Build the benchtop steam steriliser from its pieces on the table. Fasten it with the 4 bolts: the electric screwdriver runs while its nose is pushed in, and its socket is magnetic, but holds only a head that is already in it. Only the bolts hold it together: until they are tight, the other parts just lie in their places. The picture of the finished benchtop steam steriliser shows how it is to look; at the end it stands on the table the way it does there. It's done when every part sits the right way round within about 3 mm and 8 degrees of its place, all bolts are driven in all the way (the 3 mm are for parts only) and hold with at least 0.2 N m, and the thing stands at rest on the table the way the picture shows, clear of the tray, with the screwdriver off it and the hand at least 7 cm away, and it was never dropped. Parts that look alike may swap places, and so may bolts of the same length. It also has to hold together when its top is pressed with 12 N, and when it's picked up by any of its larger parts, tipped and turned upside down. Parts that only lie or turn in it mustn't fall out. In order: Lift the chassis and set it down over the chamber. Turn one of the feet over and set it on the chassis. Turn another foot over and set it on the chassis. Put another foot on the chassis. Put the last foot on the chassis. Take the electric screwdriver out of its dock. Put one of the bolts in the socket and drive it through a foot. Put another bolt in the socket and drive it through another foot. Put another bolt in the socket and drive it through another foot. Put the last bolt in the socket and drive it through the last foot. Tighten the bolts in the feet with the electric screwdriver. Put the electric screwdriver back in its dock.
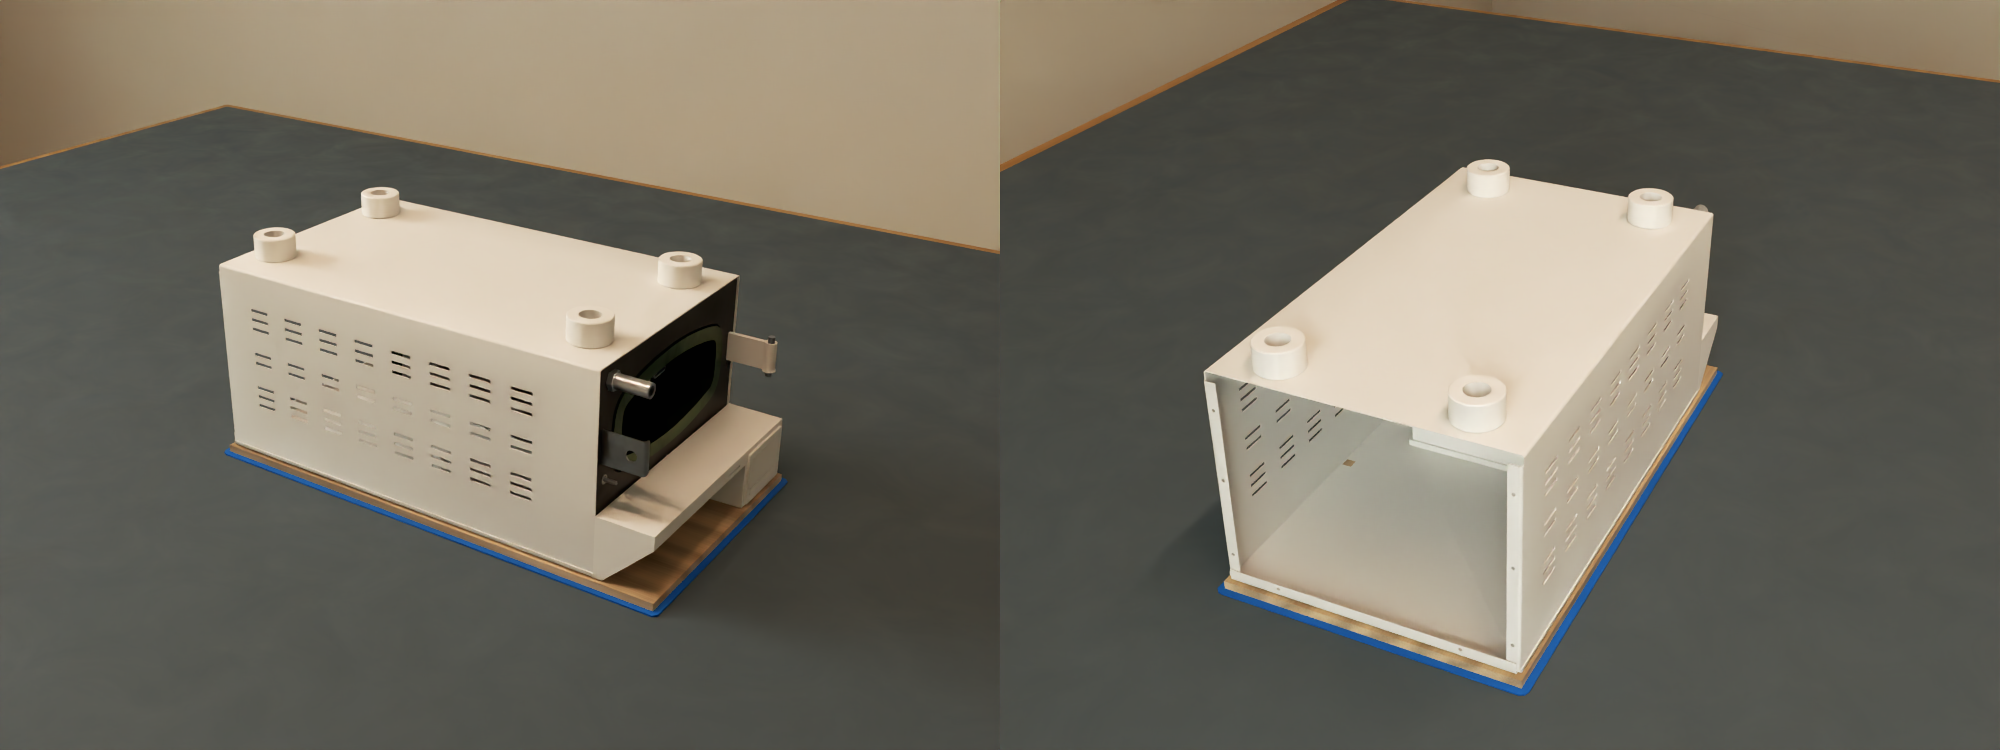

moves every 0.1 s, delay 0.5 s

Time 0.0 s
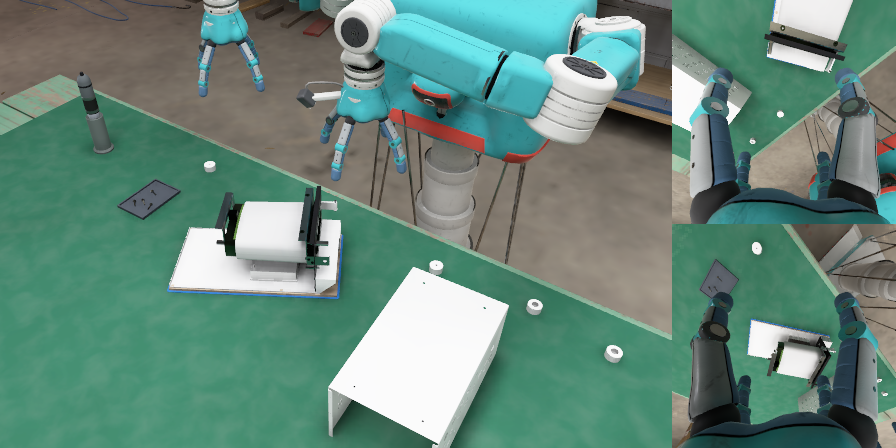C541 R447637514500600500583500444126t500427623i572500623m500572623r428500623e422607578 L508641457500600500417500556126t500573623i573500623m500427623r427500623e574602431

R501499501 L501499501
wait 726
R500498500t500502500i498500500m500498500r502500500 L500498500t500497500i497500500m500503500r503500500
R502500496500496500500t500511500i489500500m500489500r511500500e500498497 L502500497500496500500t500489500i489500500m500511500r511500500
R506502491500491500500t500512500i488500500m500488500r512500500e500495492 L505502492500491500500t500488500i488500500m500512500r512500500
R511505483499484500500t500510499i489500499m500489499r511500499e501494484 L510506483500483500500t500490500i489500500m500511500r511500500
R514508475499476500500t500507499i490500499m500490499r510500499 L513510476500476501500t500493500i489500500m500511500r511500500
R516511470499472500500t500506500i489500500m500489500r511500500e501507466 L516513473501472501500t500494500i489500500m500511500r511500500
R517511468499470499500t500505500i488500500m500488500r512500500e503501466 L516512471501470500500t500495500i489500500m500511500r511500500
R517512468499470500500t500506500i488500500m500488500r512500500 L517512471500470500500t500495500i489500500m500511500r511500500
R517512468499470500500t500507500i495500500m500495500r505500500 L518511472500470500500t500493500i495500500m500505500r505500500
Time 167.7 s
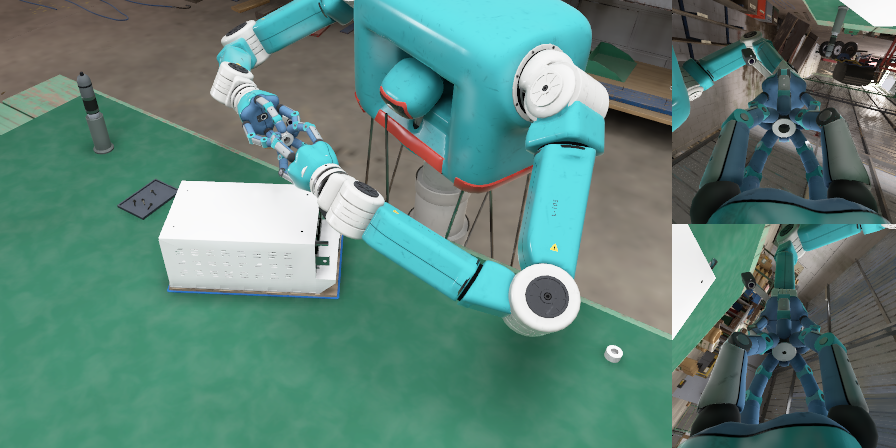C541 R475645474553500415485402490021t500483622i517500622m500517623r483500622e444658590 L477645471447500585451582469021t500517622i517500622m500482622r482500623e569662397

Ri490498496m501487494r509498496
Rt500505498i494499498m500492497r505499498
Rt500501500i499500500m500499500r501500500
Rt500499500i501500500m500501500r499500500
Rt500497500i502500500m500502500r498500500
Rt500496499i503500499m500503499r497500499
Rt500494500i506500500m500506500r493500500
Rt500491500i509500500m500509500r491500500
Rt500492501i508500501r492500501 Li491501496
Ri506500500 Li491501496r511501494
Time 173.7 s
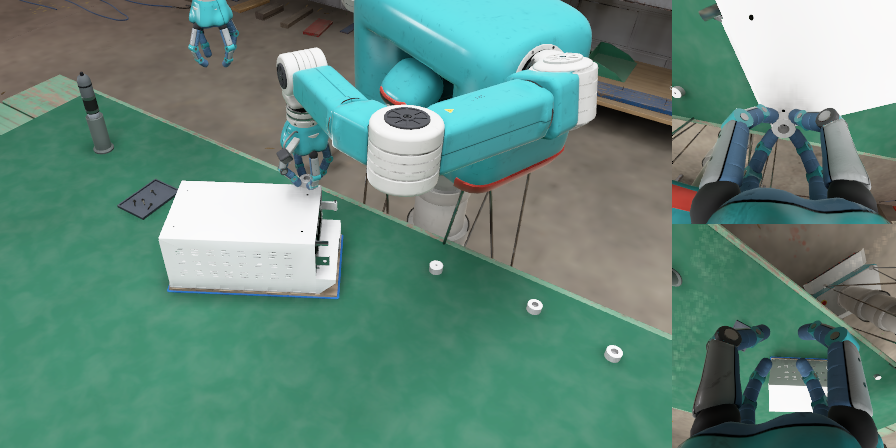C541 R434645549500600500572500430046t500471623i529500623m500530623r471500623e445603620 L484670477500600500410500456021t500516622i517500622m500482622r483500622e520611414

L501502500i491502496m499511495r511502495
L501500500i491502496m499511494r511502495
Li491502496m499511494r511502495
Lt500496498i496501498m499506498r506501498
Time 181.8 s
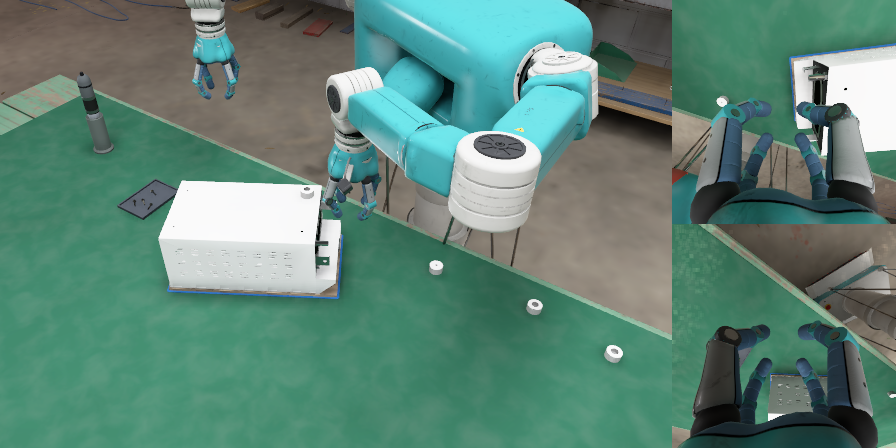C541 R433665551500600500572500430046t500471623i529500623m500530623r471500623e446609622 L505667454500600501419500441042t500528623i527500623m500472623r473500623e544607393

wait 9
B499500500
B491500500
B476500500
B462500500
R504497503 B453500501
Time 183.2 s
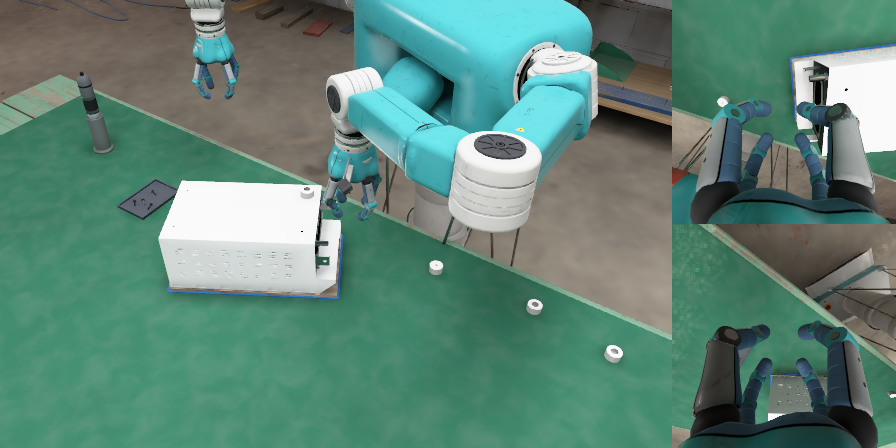C541 R433665551500600500572500430046t500471623i529500623m500530623r471500623e446609622 L505667454500600501419500441042t500528623i527500623m500472623r473500623e544607393

B451500501
R499500499 B455500501
B465500501
B480500501
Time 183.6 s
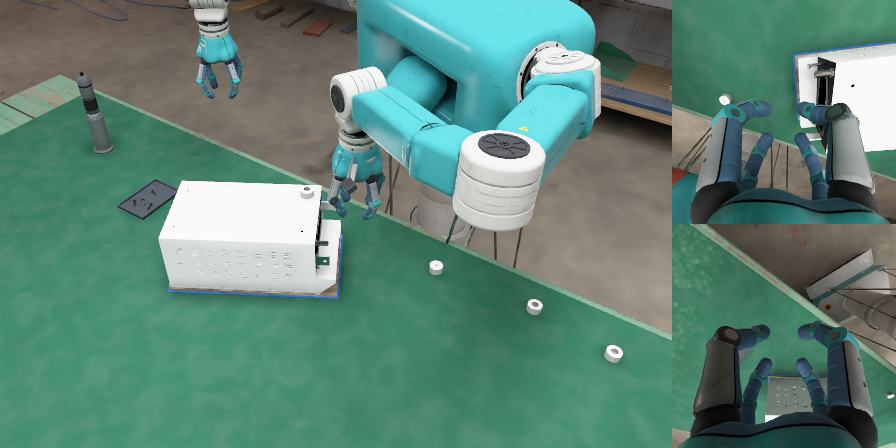C541 R438665555501600500572499430046t500471623i529500623m500530623r471500623e454609628 L510667458500600501419501441042t500528623i527500623m500472623r473500623e552607399

R498499497 L500499499 B492500507
R496500491501498500500 L502500495500498499500 B498500521
R497499482501495500500 L510499492500495500500 B500500538
R499497475500494500500 L517498490500494500500 B500501550
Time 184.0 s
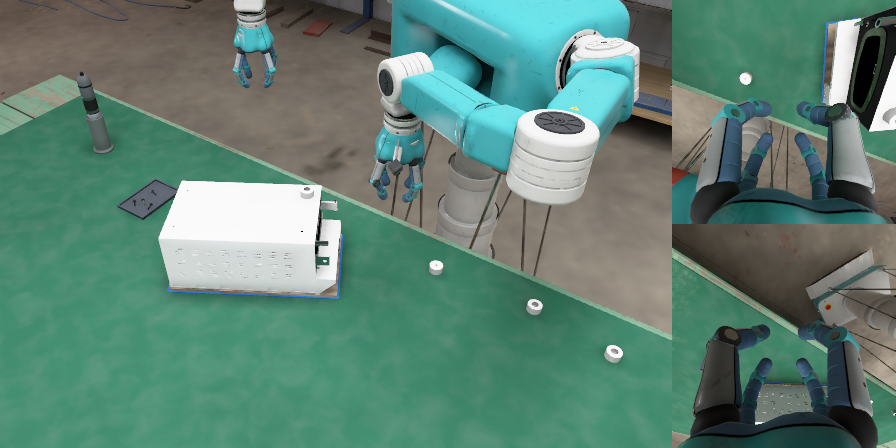C541 R457665566500600499572500430046t500471623i529500623m500530623r471500623e470609637 L529667469499600500419500441042t500528623i527500623m500472623r473500623e568607408

R499498474500495500500 L516498491500495500500 B500503554
R500499482500497500500 L511499493500497500500 B501504550
R502499496 L504499497 B501506538
R502498512500503500500 L494498502500503500500 B501507518
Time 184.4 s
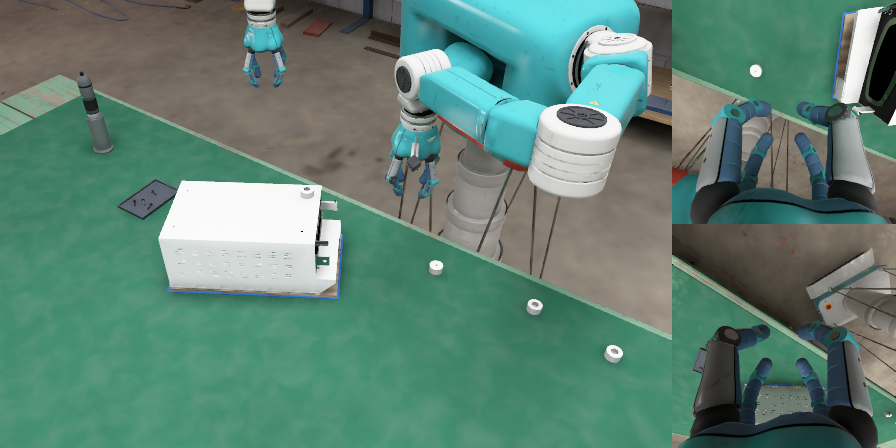C541 R456666560500600500576500435046t500471623i529500623m500530623r471500623e463611628 L534667468500600500423500436042t500528623i527500623m500472623r473500623e579607408

R502498524500506500500 L487498506500506500500
R502498525499506500500 L486498506500506500500
R502498518499504500500 L490498504500504500500
R501499510500502500500 L495499502
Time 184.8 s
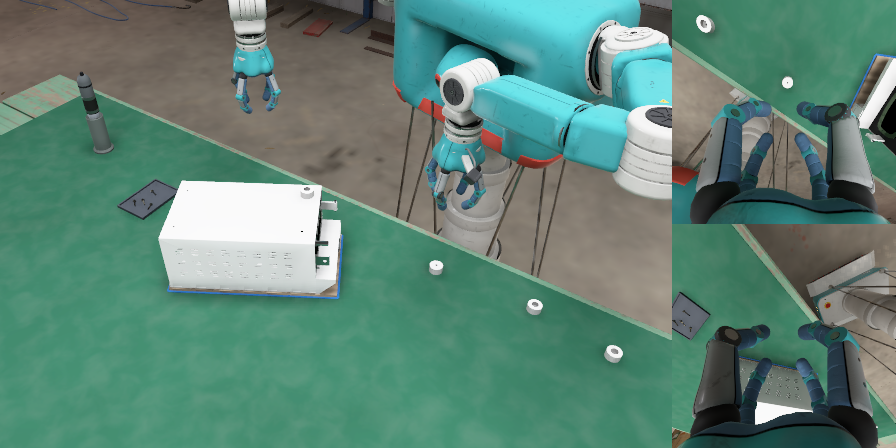C541 R455665533500600500588500452046t500471623i529500623m500530623r471500623e449614604 L551667459500600500438500421042t500528623i527500623m500472623r473500623e603606409

L498499501499501500500
R501498502
L500498501
hold
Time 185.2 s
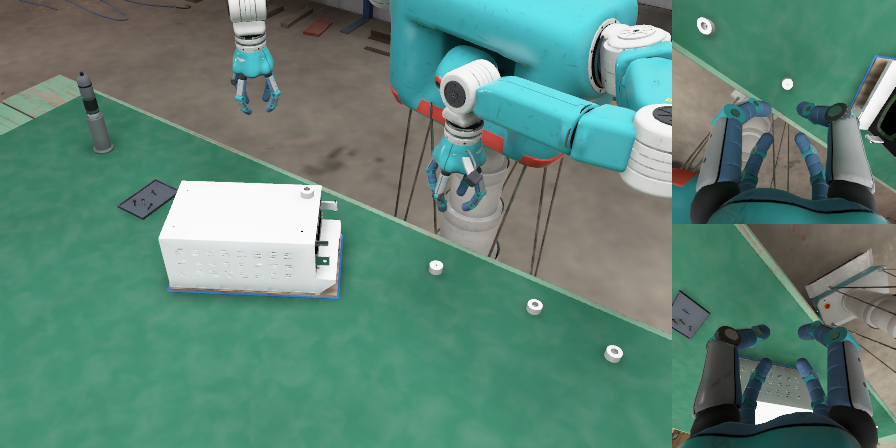C541 R455665539500600500585500447046t500471623i529500623m500530623r471500623e450610612 L546667461500600501434500425042t500528623i527500623m500472623r473500623e598607410

hold
B500500500
hold
L500499500
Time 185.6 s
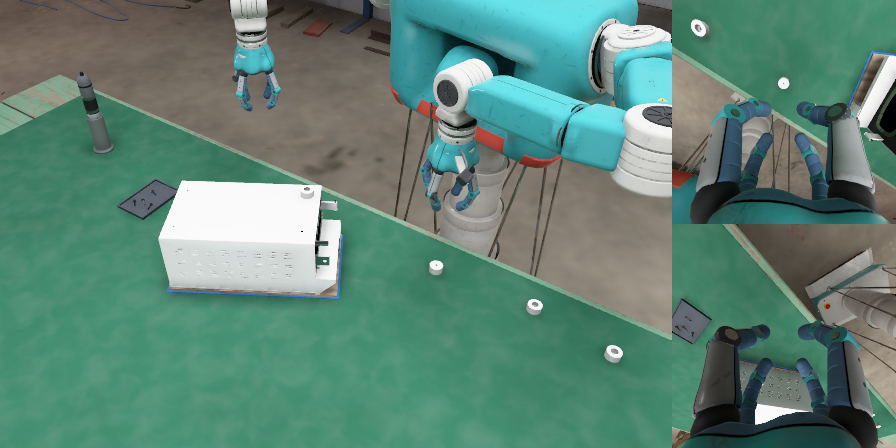C541 R455665540500600500585500447046t500471623i529500623m500530623r471500623e451610613 L546667461500600500433500426042t500528623i527500623m500472623r473500623e597607410

hold
L502501501t500504500i504500500m500496500r496500500
L501506500
L500514500
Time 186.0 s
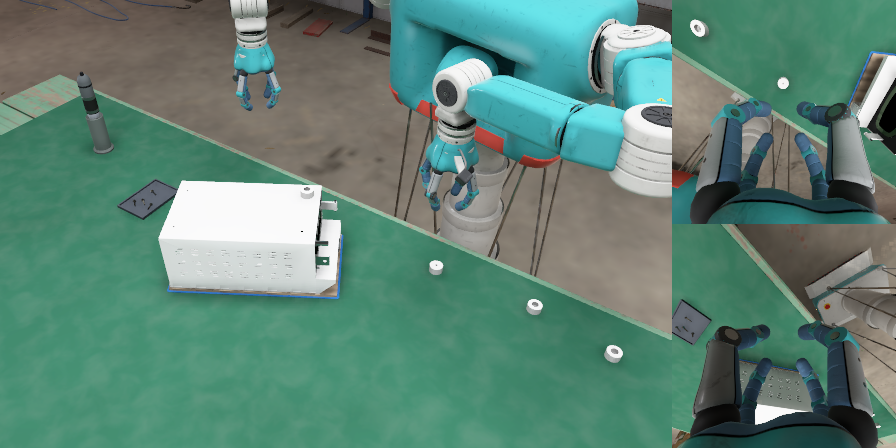C541 R455665540500600500585500447046t500471623i529500623m500530623r471500623e451610613 L545667460500600500433500426042t500528623i527500623m500472623r473500623e597607410

L500523501500501500500
L501529501
L501532501500501500500
L501533501
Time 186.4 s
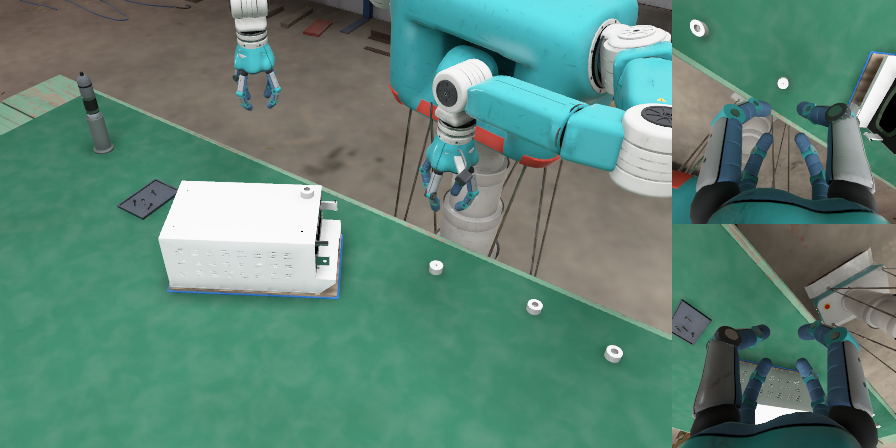C541 R455665541500600500585500447046t500471623i529500623m500530623r471500623e451610613 L546668461500600500433500426047t500530623i530500623m500470624r470500623e597608410

L501533501500501500500
L501532501
L501529501500501501500
L501523501
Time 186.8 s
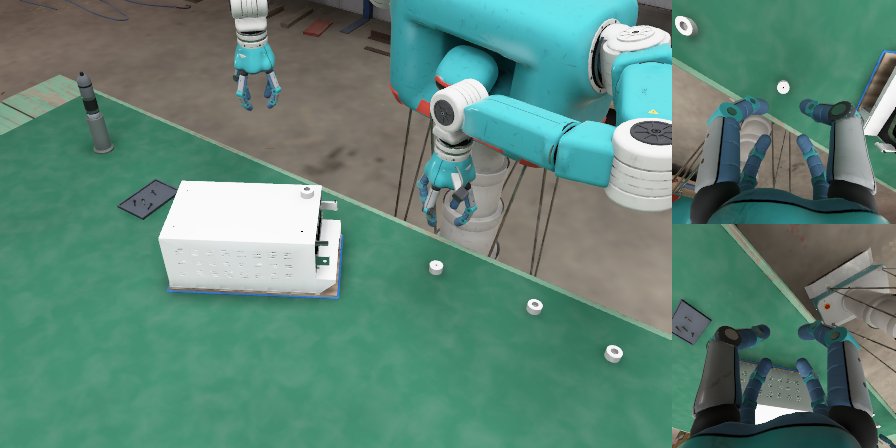C541 R455665541500600500585500447046t500471623i529500623m500530623r471500623e451610613 L546679461500600500432500427050t500532623i531500623m500469624r469500624e596616410

L501515501
L500507500
L500501500
hold
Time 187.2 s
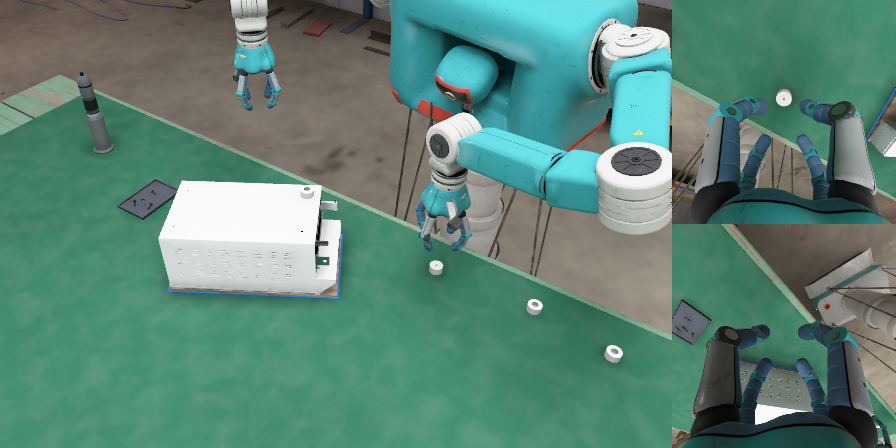C541 R455665541500600500585500447046t500471623i529500623m500530623r471500623e451610613 L546694461500600500431500427050t500532623i531500623m500468624r469500624e596626411

hold
hold
hold
hold
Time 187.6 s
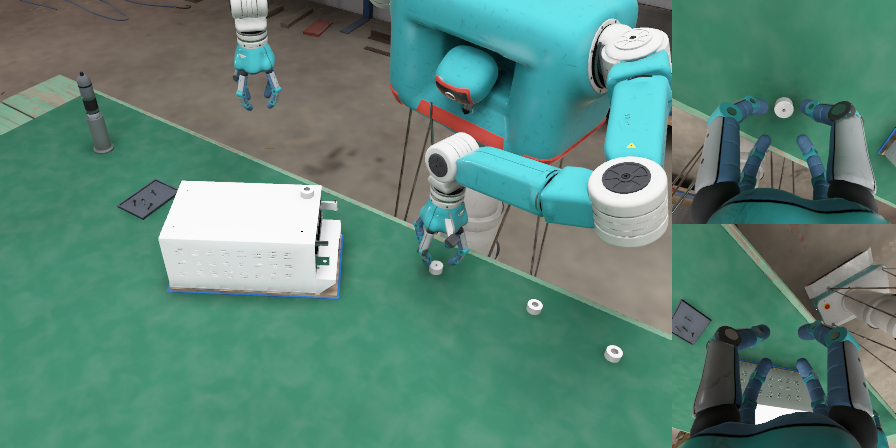C541 R455665541500600500585500447046t500471623i529500623m500530623r471500623e451610613 L546700461500600500431500428050t500532623i531500623m500468624r469500624e596629411

hold
hold
hold
hold
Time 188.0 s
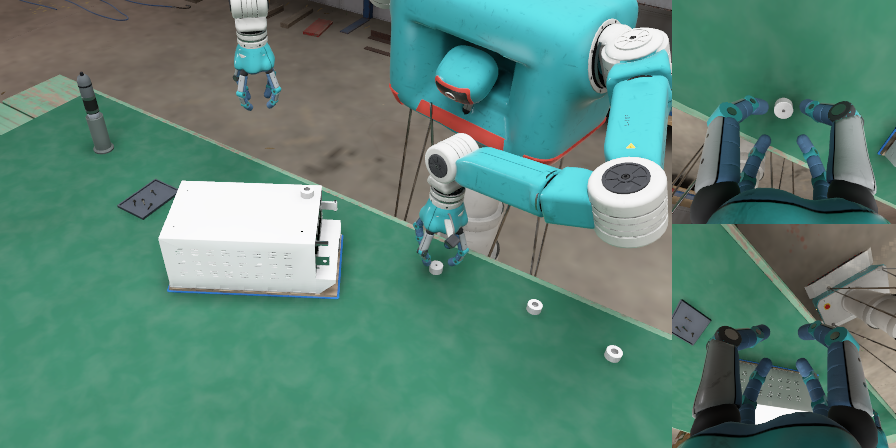C541 R455665541500600500585500447046t500471623i529500623m500530623r471500623e451610613 L546700461500600500431500428050t500532623i531500623m500468624r469500624e596629411

L501500500e498497500
L501503500
L501507500
L500512500
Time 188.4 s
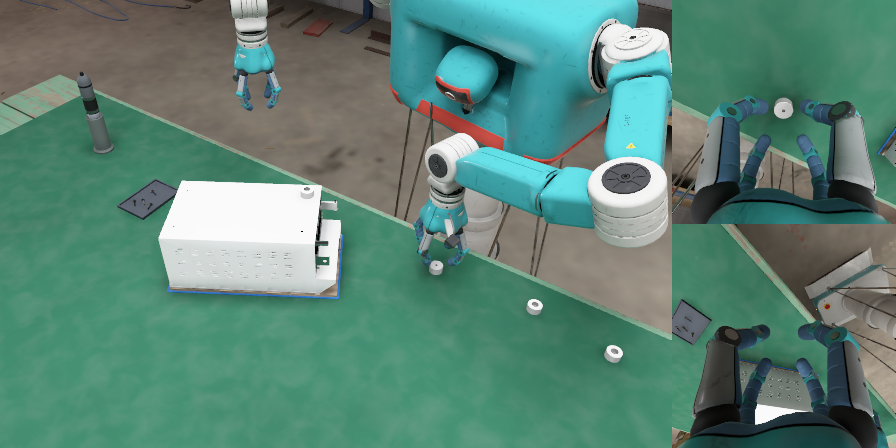C541 R455665541500600500585500447046t500471623i529500623m500530623r471500623e451610613 L546700461500600500431500428050t500532623i531500623m500468624r469500624e596629411

L500515500
L500513500
L501509500
L501504501
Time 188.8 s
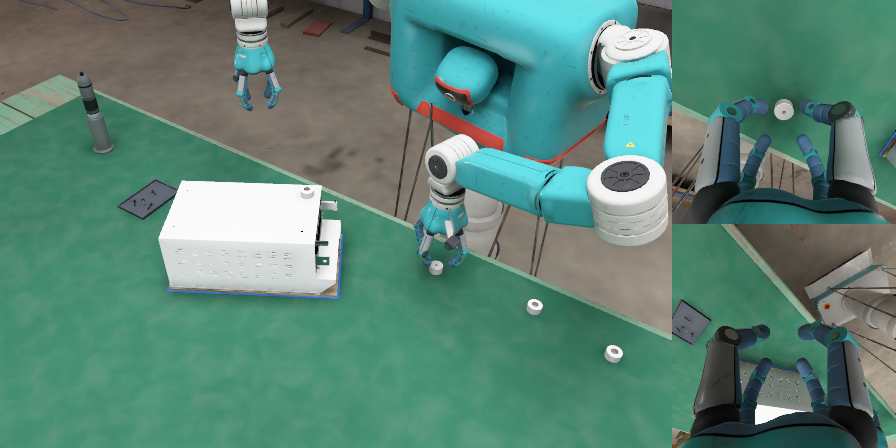C541 R455665541500600500585500447046t500471623i529500623m500530623r471500623e451610613 L546702461500600500431500428050t500532623i531500623m500468624r469500624e595629411

hold
hold
L500498500t500495500i495500500m500505500r505500500
Lt500487500i487500500m500513500r513500500
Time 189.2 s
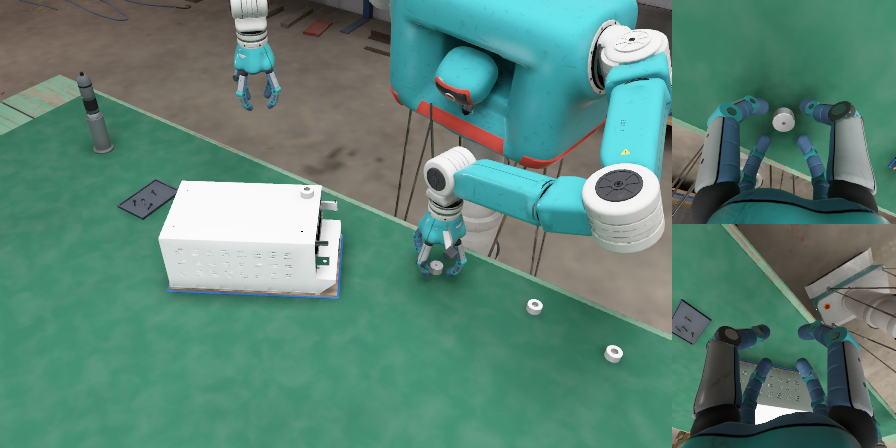C541 R455665541500600500585500447046t500471623i529500623m500530623r471500623e451610613 L546708461500600500431500428050t500532623i531500623m500468624r469500624e595633412

Lt500487500m500513500r513500500
Lt500487499i487500499m500513499r513500499
Lt500497498i496500498m500504498r504500498
Lt500494497i492500496m500509496r508500496
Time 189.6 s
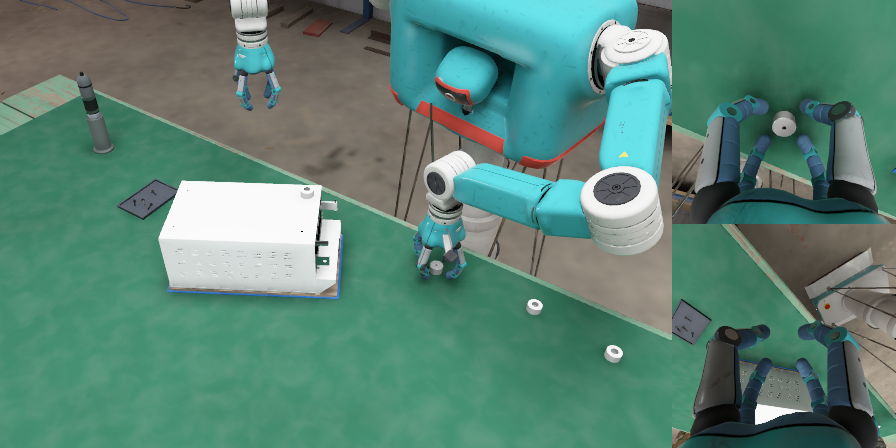C541 R455665541500600500585500447046t500471623i529500623m500530623r471500623e451610613 L546709461500600500431500428048t500531623i531500623m500469624r469500624e595633412

Lt500492496i488500494m500513494r512500494
Lt500491496i487500494m500514494r513500494
Li488500495r512500495
hold
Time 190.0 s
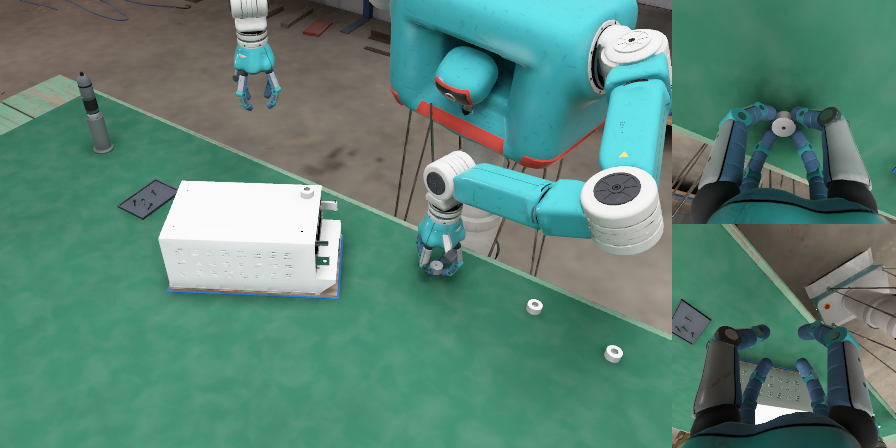C541 R455665541500600500585500447046t500471623i529500623m500530623r471500623e451610613 L546709461500600500431500428023t500518623i519500623m500481624r482500623e595633412

hold
hold
hold
hold
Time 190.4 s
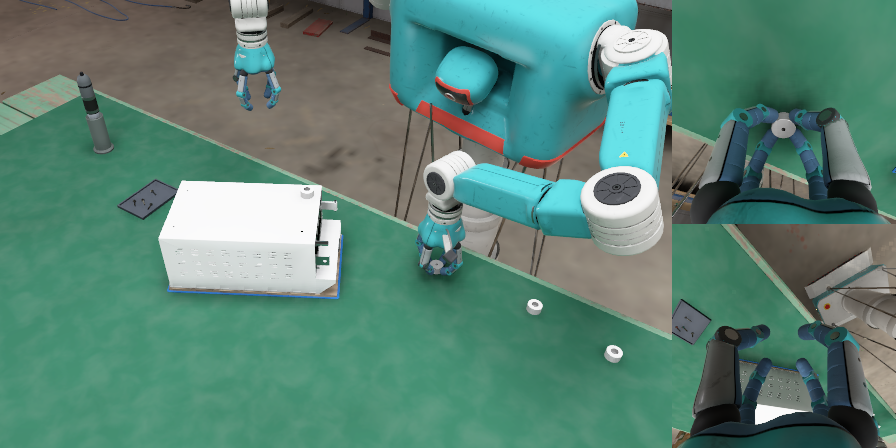C541 R455665541500600500585500447046t500471623i529500623m500530623r471500623e451610613 L546709461500600500431500428021t500517622i517500622m500482623r483500622e595633412

hold
hold
hold
hold
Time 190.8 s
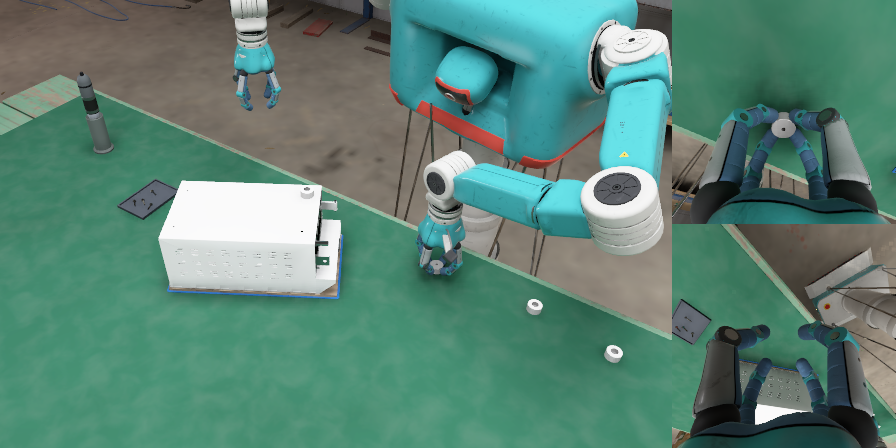C541 R455665541500600500585500447046t500471623i529500623m500530623r471500623e451610613 L546709461500600500431500428021t500517622i517500622m500482623r483500622e595633412

hold
hold
hold
hold
